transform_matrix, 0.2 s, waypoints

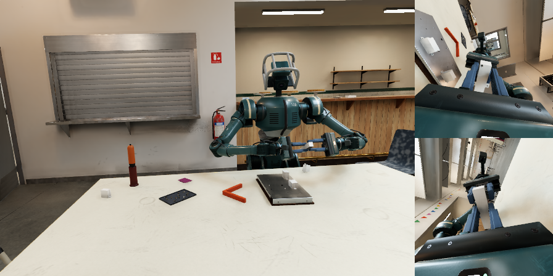R 430 -14 190, -1 100 0, 50 1 -87, 22. L 453 9 203, -1 -100 1, -50 1 87, 31. Base. Camera 1568 -572 467, -98 6 -18, 7 100 -4
right matrix: 0.869 0.495 -0.011 0.430 0.008 0.008 1.000 -0.014 0.495 -0.869 0.003 0.190; gripper: 0.022
left matrix: 0.869 -0.495 -0.007 0.453 -0.003 0.008 -1.000 0.009 0.495 0.869 0.006 0.203; gripper: 0.031
base: 0.000 0.000 0.000

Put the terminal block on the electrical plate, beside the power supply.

right matrix: 0.869 0.495 -0.010 0.430 0.007 0.008 1.000 -0.014 0.495 -0.869 0.003 0.190; gripper: 0.012
left matrix: 0.869 -0.495 -0.007 0.453 -0.003 0.009 -1.000 0.009 0.495 0.869 0.006 0.203; gripper: 0.036
